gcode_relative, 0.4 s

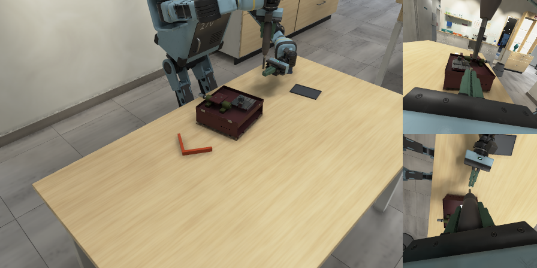R 460 -22 1129, 0 0 -100, 87 49 0, 36. L 462 0 923, -1 -100 -3, -100 1 1, 2. Base. Camera 1332 -1324 1768, -55 55 -62, 71 70 0

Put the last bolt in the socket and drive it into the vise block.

T1 G91 G1 X0.5 Y9.3 Z4.0 A0.0 B0.0 C0.0 S0.0
T2 G91 G1 X0.0 Y0.0 Z0.0 A0.0 B0.0 C0.0 S0.5
